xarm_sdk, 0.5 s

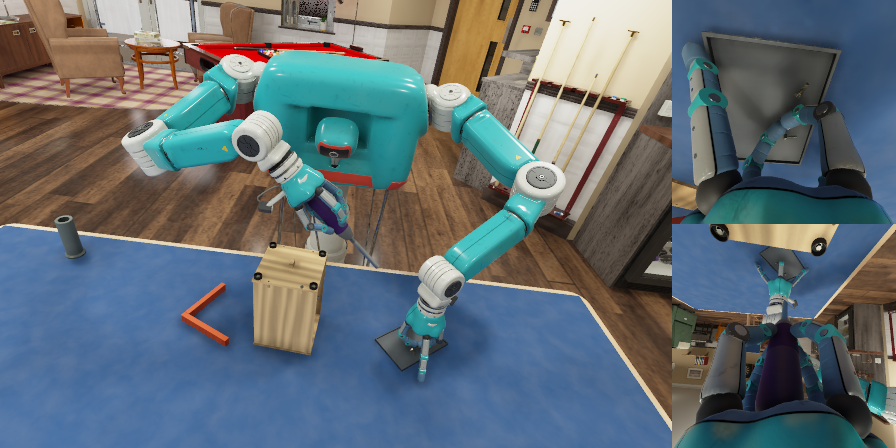R 435 28 302, 2 71 -70, -77 46 45, 25, tips 0 -19 123, 18 0 123, 0 19 122, -19 0 123. L 455 254 2, 0 0 -100, 1 100 0, 0, tips 0 5 111, 89 0 115, 0 -6 111, -88 0 115. Base. Camera 1038 39 695, -83 -1 -55, -9 99 11
right.set_servo_cartesian([435.5, 27.7, 302.0, 147.6, 33.7, -140.6])
right.set_gripper_position(169)
right.move_thumb(0.0, -19.4, 122.7)
right.move_index(18.3, 0.0, 123.0)
right.move_middle(0.0, 19.0, 122.2)
right.move_ring(-19.2, 0.0, 123.3)
left.set_servo_cartesian([455.4, 253.9, 2.4, -179.9, 0.0, 179.6])
left.set_gripper_position(0)
left.move_thumb(0.0, 5.1, 110.9)
left.move_index(88.7, 0.0, 114.8)
left.move_middle(0.0, -6.1, 110.7)
left.move_ring(-88.0, 0.0, 115.2)
base.move(0.0, 0.0, 0.0)

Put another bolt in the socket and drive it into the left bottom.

right.set_servo_cartesian([435.1, 34.9, 294.9, 147.6, 33.7, -140.6])
right.set_gripper_position(68)
right.move_thumb(0.0, -0.3, 112.5)
right.move_index(-10.7, 0.0, 104.9)
right.move_middle(-1.0, -9.0, 105.2)
right.move_ring(10.9, 0.0, 105.0)
left.set_servo_cartesian([455.5, 254.1, 4.1, -179.9, 0.0, 179.1])
left.move_thumb(0.0, 1.7, 108.5)
left.move_index(86.5, 0.0, 116.3)
left.move_middle(0.0, -1.2, 106.5)
left.move_ring(-85.3, 0.0, 116.9)
